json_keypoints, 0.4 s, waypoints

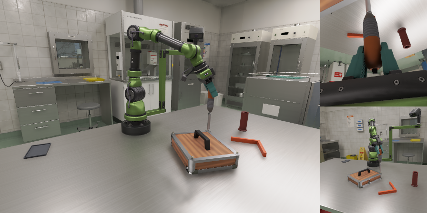R 350 219 247, 30 41 -86, -80 60 1, 30. Camera 826 -476 386, -76 60 -25, 62 79 1
{"arm": {"points": [313.9, 170.1, 350.0, 369.9, 204.5, 246.5, 329.9, 234.3, 246.8]}}

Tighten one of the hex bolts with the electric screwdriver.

{"arm": {"points": [314.1, 170.2, 343.8, 366.0, 206.8, 240.0, 334.0, 230.6, 240.1]}}
